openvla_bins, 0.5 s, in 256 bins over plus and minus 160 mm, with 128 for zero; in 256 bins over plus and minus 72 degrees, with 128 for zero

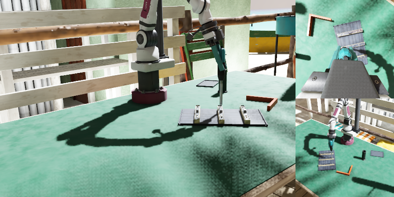R 287 -121 1184, 35 93 8, -47 25 -85, 27. Camera 396, -5 -96 -26

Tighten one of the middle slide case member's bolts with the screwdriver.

127 133 132 128 128 128 1
